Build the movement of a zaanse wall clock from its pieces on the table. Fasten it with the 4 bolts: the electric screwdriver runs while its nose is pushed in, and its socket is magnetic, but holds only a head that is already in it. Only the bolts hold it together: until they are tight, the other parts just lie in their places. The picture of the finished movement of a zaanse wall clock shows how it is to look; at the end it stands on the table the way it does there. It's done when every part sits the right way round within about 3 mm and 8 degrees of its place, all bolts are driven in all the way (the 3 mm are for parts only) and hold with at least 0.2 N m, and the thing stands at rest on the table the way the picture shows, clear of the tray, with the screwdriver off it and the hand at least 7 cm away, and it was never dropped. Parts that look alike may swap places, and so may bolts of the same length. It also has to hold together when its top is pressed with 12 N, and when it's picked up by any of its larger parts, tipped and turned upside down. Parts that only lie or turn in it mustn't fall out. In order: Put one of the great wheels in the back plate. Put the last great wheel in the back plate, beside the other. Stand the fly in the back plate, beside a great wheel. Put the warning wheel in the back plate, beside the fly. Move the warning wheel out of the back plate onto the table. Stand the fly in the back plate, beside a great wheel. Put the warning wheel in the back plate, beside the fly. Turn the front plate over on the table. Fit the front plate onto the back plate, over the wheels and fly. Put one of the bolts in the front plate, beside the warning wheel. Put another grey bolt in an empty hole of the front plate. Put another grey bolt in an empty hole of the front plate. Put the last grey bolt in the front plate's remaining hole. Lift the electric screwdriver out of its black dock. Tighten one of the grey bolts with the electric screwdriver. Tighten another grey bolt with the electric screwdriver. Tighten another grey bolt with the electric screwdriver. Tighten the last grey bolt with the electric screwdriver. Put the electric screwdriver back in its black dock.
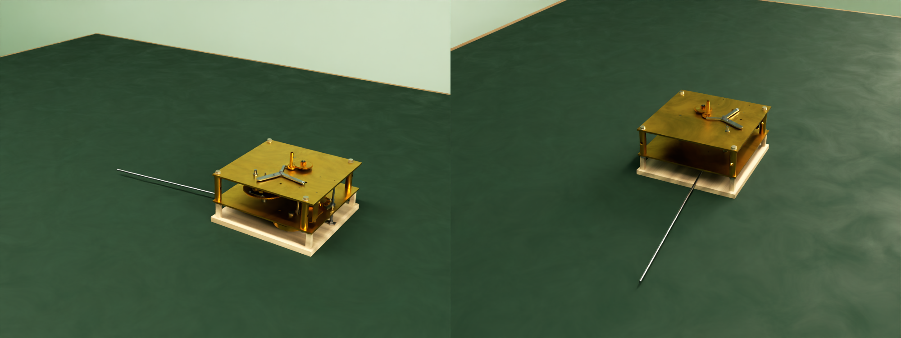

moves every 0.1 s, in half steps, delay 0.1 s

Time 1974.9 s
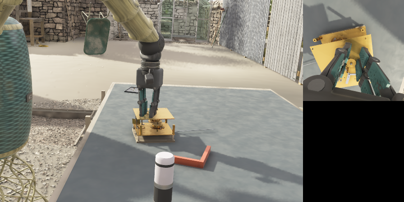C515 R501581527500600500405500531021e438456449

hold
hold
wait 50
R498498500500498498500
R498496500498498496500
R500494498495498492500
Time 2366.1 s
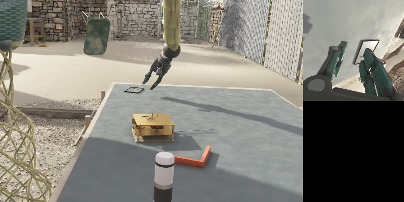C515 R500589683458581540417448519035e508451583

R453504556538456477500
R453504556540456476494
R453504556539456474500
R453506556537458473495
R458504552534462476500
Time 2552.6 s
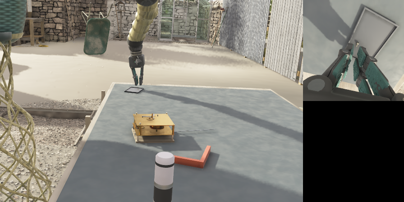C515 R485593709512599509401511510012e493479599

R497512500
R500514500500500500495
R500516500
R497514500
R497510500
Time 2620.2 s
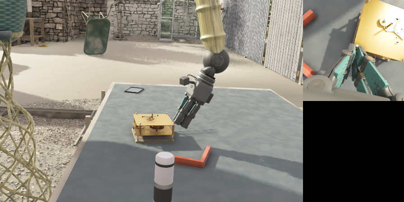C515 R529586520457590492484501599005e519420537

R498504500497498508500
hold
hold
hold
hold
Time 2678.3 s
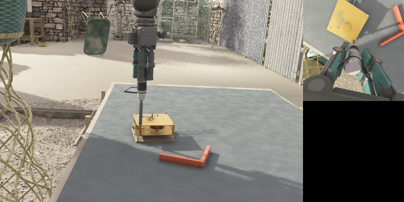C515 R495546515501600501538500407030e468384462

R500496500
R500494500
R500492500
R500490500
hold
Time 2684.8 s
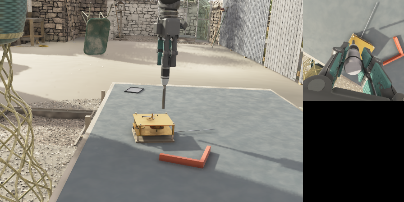C515 R515540546501600500538500407030e475391478

R498500500
hold
R500498500
hold
hold
hold
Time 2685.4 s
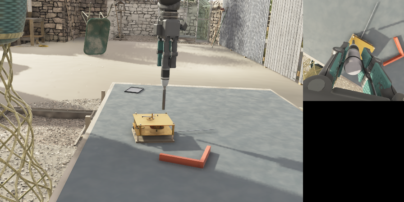C515 R515541546501600501538500407030e475392478

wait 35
R502500502
R505502506
R507502507
R507500507
R507500507
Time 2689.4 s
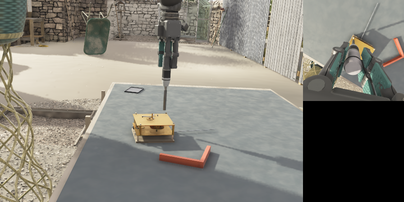C515 R516542547501600500538500407030e476393479

R507502505
R505504506
R504504504
R502504502
R500504502
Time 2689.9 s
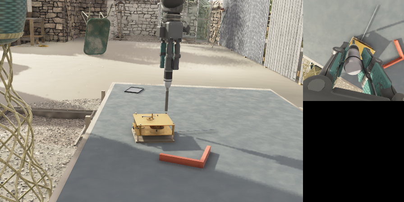C515 R518543548501600501538500407030e477395480

R498504502
R500504500
R500502500
R498502500
R498502500
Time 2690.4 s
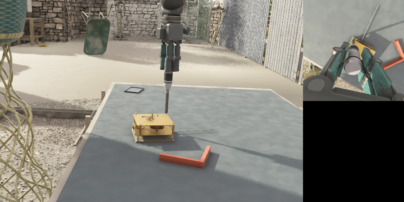C515 R518544548501600501538500407030e477396481

R498504500
hold
R500506500
R500506500
R498506500
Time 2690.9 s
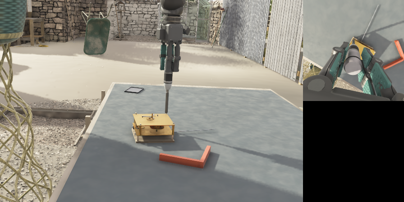C515 R518545548501600501538500407030e477396481

R498506500
R498508500
hold
hold
R500506500
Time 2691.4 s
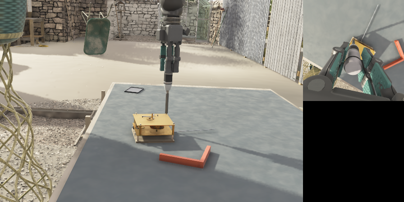C515 R518545548501600500538500407030e477396482

hold
hold
hold
R498506500
hold
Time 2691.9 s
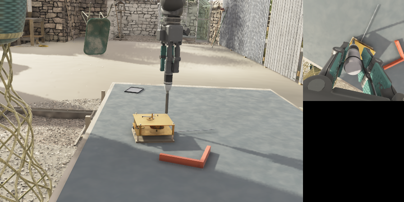C515 R518546548501600500538500407030e477396481

hold
R500506500
hold
R498506502
R498506502
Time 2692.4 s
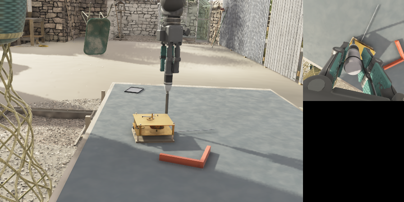C515 R518546548501600500538500407030e477396481

hold
R500506500
hold
R498506500
hold
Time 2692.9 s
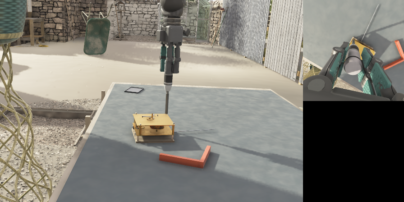C515 R518546548501600500538500407030e478396481

R498506502
hold
hold
R498506500
R498508500
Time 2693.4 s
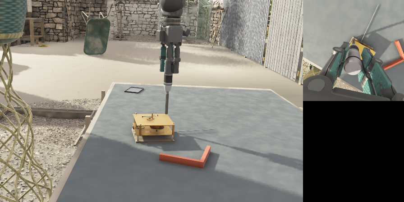C515 R518546548501600500538500407030e478396482

hold
hold
hold
hold
hold
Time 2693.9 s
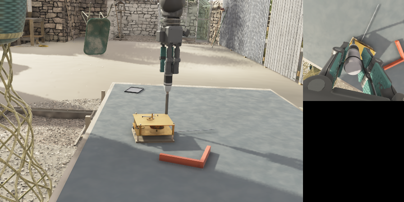C515 R518547548501600500538500407030e478397482

hold
hold
hold
hold
hold
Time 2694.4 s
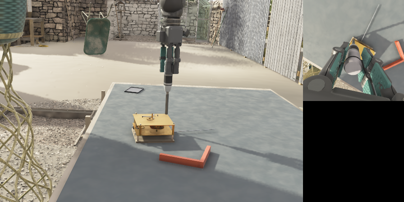C515 R518547548501600500539500408030e478397482

hold
hold
R500506500
hold
hold
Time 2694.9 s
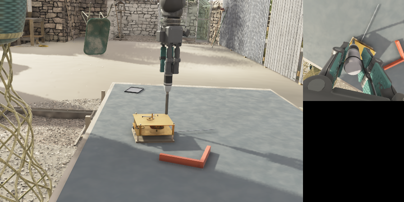C515 R518547548501600500538500407030e478397482

hold
R498506502
hold
hold
hold
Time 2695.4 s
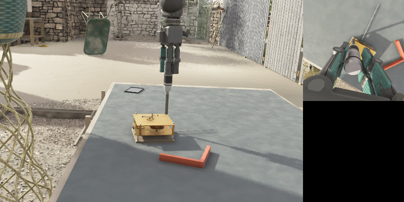C515 R518547548501600500538500407030e478397482

hold
R498504500
R498500500
R498498500
R500496500
R500494500
R498492502
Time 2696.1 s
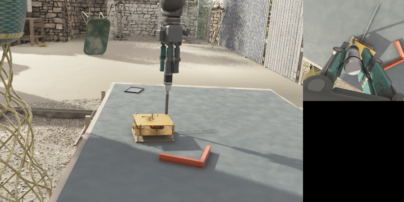C515 R518546548501600500538500407030e477396481

R498490502
R498490502
hold
hold
hold
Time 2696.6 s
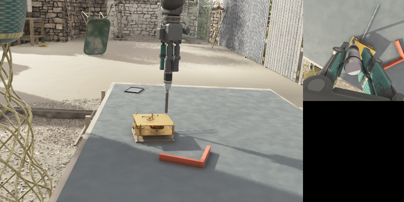C515 R518545548501600501538500407030e477395481

hold
hold
hold
hold
hold
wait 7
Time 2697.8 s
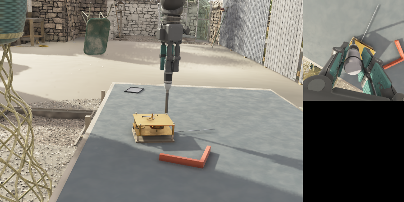C515 R518545548501600501538500407030e477395481

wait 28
R500496500
R500490500
R498484500
R498478500
R501474492
R502474482
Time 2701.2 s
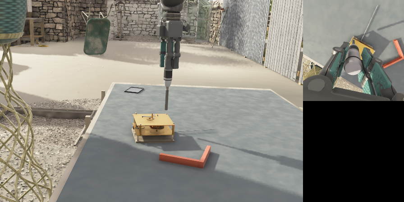C515 R517541547501600500538500407030e476393479

R502478464
R502486445
R503492429
R506496421e487500431
R506500421
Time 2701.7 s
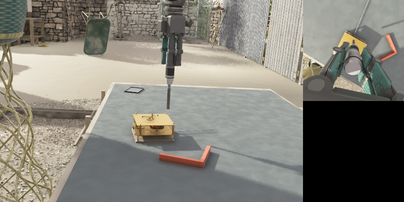C515 R518537534501600501538500407030e473390470

R504504425
R504506441
R502508460
R502510476
R501510492
